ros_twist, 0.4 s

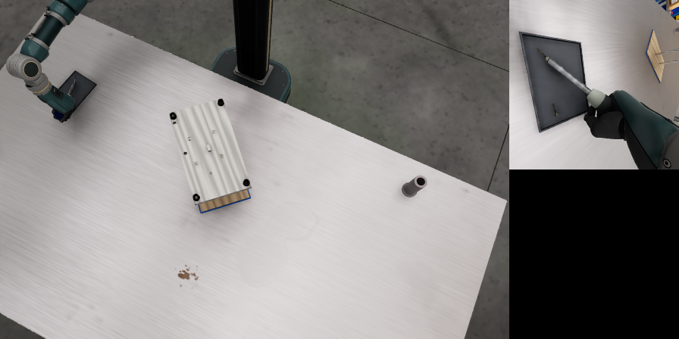R 634 -350 23, 50 -17 -85, -38 83 -40, 0, tips 35 65 102, 20 39 66, 5 37 66, -10 33 61, -22 32 59. Base. Camera 885 477 1310, -28 -13 -95, -44 90 1

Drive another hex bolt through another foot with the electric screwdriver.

twist: {linear: {x: -0.013, y: -0.006, z: -0.001}, angular: {x: 0.00, y: 0.00, z: 0.00}}
gripper: {position: 0.000}
thumb: {thumb_x: 0.000, thumb_y: 0.000, thumb_z: 0.000}
index: {index_x: 0.004, index_y: -0.002, index_z: 0.000}
middle: {middle_x: 0.000, middle_y: 0.000, middle_z: 0.000}
ring: {ring_x: 0.000, ring_y: 0.000, ring_z: 0.000}
little: {little_x: 0.000, little_y: 0.000, little_z: 0.000}
cmd_vel: {linear: {x: 0.000, y: 0.000}, angular: {z: 0.000}}
